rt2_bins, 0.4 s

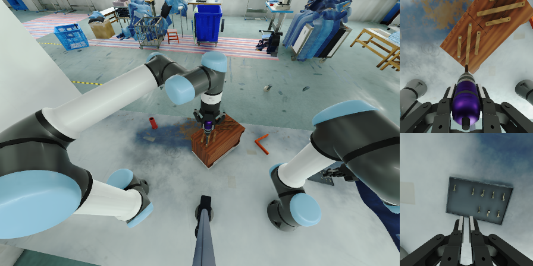R 295 -696 82, 8 16 -98, 6 -99 -16, 8. L 313 30 392, -1 1 -100, 0 -100 -1, 36. Camera -87 11 856, 60 9 -80, 15 -99 0

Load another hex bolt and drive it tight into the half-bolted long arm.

0 122 101 115 103 141 88 227 128 128 128 128 128 128 178
